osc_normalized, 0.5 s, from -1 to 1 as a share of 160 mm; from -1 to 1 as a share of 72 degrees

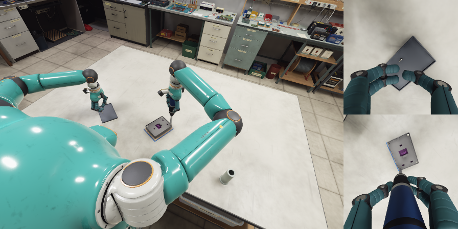R 511 -137 949, 2 2 -100, 71 71 2, 27, tips 0 -23 145, 12 21 146, -12 21 146. L 435 293 812, 0 0 -100, 100 7 0, 5, tips 0 12 129, 12 -11 131, -12 -10 130. Base. Camera -33 -307 1530, 64 20 -74, 38 -92 8

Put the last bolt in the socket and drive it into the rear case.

[0.000, 0.000, 0.000, 0.000, 0.000, 0.000, 0.81, 0.000, 0.000, 0.000, 0.000, 0.000, 0.000, 0.000, 0.000, 0.000, 0.001, 0.002, -0.026, 0.000, 0.002, -0.009, 0.92, 0.000, 0.000, 0.000, 0.000, 0.000, 0.000, 0.000, 0.000, 0.000, 0.000, 0.000, 0.000]
